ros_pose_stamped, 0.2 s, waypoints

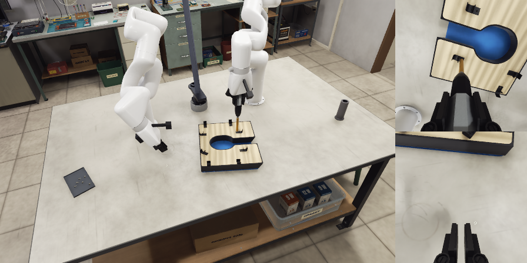R 366 -298 103, 8 44 -89, 98 -18 -1, 8. L 336 90 233, -2 0 -100, 0 -100 0, 29. Camera 1276 -384 923, -74 21 -64, 32 95 -6
right_pose: {position: {x: 0.3657, y: -0.2980, z: 0.1026}, orientation: {x: -0.748, y: -0.622, z: -0.176, w: 0.150}}
right_gripper: {position: 0.0080}
left_pose: {position: {x: 0.3363, y: 0.0896, z: 0.2329}, orientation: {x: 1.000, y: 0.000, z: -0.010, w: 0.000}}
left_gripper: {position: 0.0286}

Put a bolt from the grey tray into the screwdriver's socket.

right_pose: {position: {x: 0.3657, y: -0.2980, z: 0.1026}, orientation: {x: -0.748, y: -0.622, z: -0.177, w: 0.150}}
right_gripper: {position: 0.0090}
left_pose: {position: {x: 0.3368, y: 0.0878, z: 0.2360}, orientation: {x: 1.000, y: 0.000, z: -0.010, w: -0.002}}
left_gripper: {position: 0.0000}
